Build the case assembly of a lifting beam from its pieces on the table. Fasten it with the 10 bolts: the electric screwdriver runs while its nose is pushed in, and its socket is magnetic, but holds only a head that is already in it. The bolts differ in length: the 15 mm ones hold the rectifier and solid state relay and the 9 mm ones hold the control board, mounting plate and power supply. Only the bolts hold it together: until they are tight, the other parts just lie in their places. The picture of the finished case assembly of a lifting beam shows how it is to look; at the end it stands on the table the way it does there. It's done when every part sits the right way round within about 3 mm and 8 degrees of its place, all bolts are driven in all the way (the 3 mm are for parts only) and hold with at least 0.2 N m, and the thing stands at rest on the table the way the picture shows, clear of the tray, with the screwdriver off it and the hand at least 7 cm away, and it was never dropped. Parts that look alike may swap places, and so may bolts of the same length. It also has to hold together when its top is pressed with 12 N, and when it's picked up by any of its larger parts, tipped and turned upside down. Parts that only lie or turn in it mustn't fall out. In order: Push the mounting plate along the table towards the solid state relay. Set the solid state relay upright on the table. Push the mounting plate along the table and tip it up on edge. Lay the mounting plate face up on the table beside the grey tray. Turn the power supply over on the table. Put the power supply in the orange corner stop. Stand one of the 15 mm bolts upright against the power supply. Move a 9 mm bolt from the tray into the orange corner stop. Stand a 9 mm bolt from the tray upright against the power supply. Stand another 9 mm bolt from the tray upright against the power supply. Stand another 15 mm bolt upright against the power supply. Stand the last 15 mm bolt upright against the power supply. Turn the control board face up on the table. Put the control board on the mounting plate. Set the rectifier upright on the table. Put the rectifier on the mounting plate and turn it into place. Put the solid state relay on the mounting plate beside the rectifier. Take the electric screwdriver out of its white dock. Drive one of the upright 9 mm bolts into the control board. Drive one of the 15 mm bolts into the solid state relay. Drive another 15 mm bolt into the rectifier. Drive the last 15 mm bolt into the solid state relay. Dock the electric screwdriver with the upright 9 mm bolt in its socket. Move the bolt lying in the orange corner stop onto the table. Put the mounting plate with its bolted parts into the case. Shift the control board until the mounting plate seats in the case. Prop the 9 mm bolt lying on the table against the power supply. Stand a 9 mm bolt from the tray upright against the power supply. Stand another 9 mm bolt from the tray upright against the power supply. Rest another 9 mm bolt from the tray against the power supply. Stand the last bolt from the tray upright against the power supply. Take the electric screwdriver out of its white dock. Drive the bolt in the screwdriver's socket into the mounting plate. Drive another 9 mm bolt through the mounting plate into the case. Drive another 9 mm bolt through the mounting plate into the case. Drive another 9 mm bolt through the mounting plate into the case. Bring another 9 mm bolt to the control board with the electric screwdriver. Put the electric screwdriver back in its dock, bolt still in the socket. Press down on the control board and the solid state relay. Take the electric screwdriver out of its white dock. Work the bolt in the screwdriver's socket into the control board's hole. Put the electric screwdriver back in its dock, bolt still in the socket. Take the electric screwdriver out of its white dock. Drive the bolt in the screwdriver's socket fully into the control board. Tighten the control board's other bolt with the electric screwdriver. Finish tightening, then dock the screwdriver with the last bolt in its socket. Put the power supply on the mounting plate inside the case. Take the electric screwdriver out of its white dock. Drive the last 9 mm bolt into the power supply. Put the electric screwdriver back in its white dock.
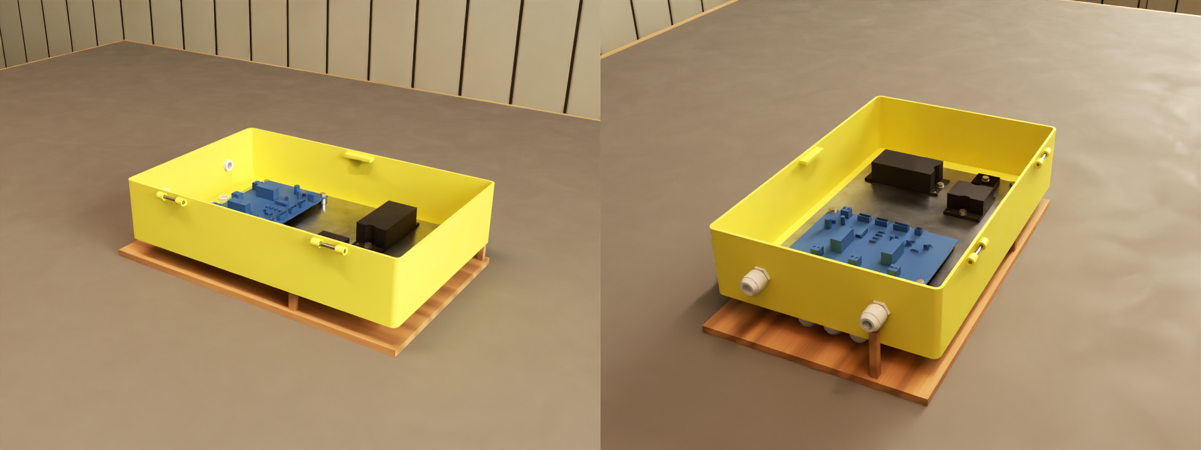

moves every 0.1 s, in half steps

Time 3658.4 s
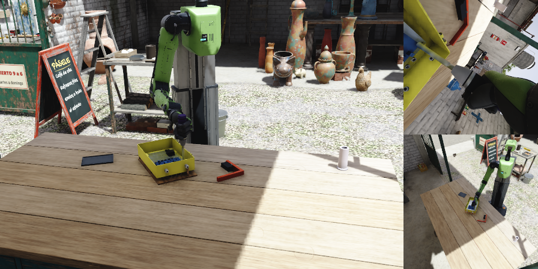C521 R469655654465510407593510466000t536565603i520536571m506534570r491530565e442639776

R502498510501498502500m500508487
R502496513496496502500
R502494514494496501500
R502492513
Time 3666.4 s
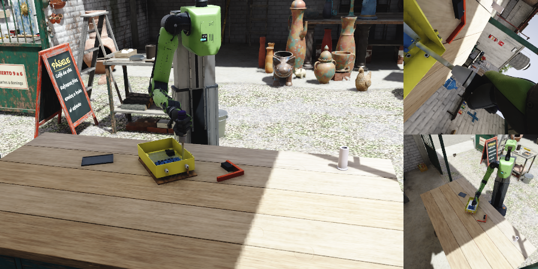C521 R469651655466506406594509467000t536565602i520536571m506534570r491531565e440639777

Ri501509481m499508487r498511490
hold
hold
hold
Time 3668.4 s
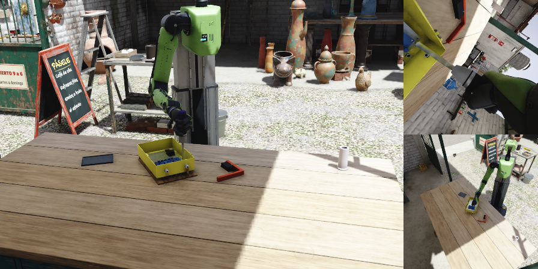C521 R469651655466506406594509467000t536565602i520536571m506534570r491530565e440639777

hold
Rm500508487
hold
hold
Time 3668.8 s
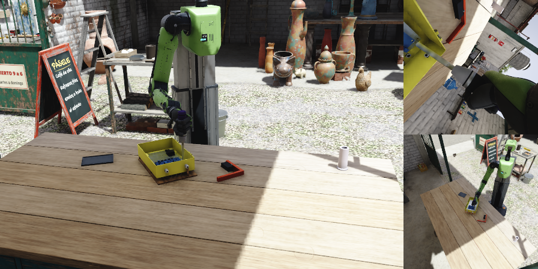C521 R469651655466506406594509467000t536565602i520536571m506534570r491530565e440639777

hold
hold
Rr499512491
hold
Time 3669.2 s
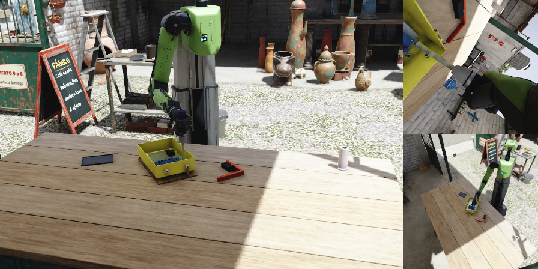C521 R469651655466506406594509467000t536565602i520536571m506534570r491530565e440639777

hold
Ri503509482
hold
hold
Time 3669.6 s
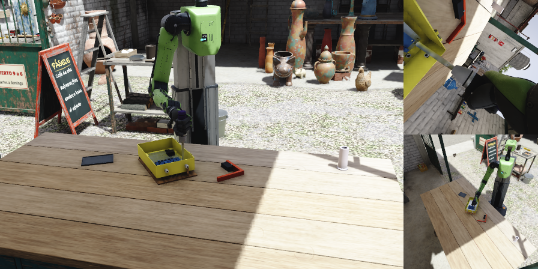C521 R469651655466506406594509467000t536565602i520536571m506534570r491531565e440639777

Rm499508487
hold
Rr500511490
Ri502509482
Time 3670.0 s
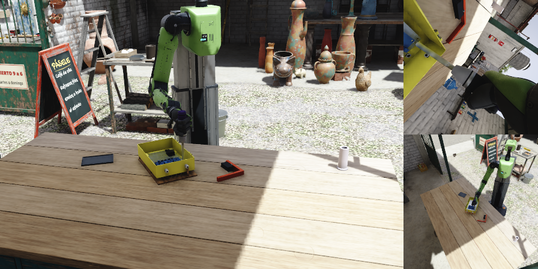C521 R469651655466506406594509467000t536565602i520536571m505534570r491530565e440639777

hold
hold
Rm500508487
hold
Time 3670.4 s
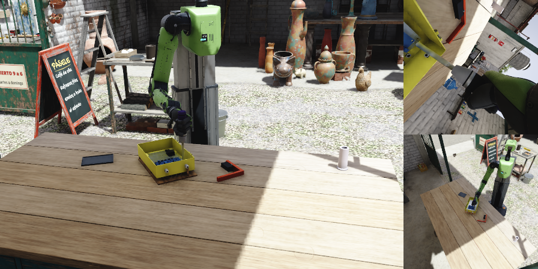C521 R469651655466506406594509467000t536565602i520536571m505534570r491530565e440639777

hold
Rr499511490
hold
hold
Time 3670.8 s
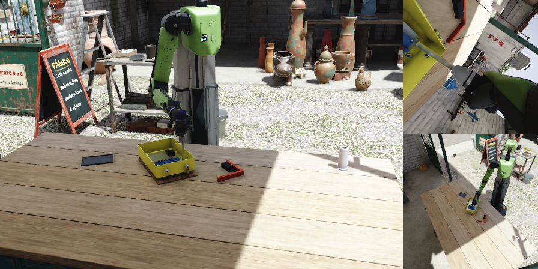C521 R469651655466506406594509467000t536565602i520536571m505534570r491530565e440639777

hold
Rm501509487
hold
hold
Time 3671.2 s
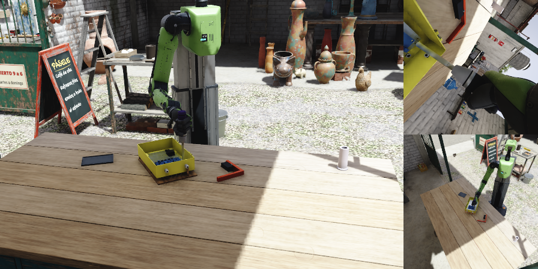C521 R469651655466506406594509467000t536565602i520536571m506534570r491530565e440639777

Ri501509481
Rr498512491
hold
Rm500508487
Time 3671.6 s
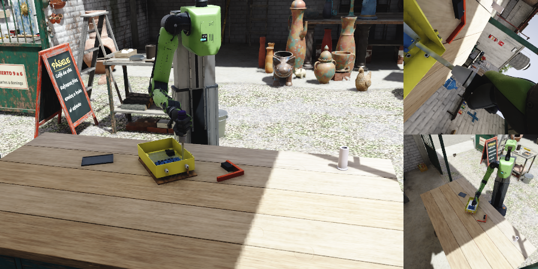C521 R469651655466506406594509467000t536565602i519536571m506535570r491531565e440639777

hold
hold
hold
Rr499511490
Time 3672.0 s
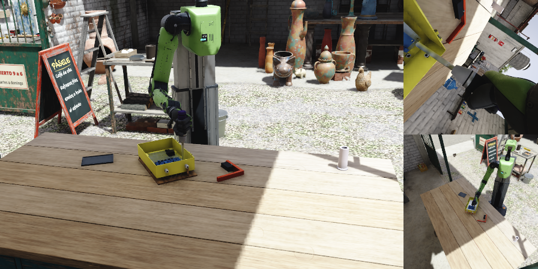C521 R469651655466506406594509467000t536565602i519536571m506534570r491531565e440639777

R500498504
R494502507
R492506511501498497500i502509482
R493510508m500508487
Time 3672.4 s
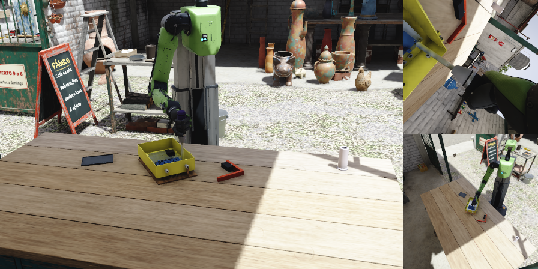C521 R469652656467506406594508467000t536565602i519536571m506534570r491530565e439639778

R496508506
hold
hold
R501498502
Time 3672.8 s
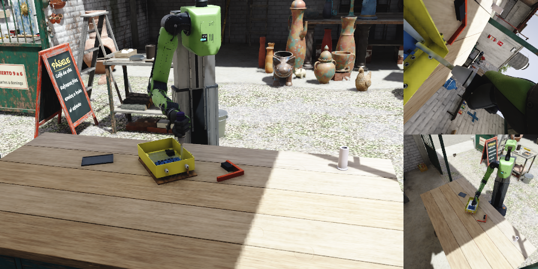C521 R468653656467506406594508467000t536565602i520536571m506534570r491530565e438639778

Rr500512490
hold
hold
hold
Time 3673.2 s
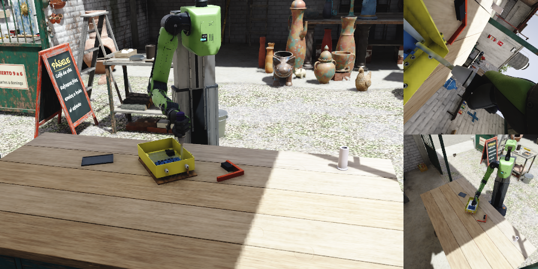C521 R468653656467506406594508467000t536565602i520536571m506534570r491530565e438639778

hold
hold
hold
Rr499511490
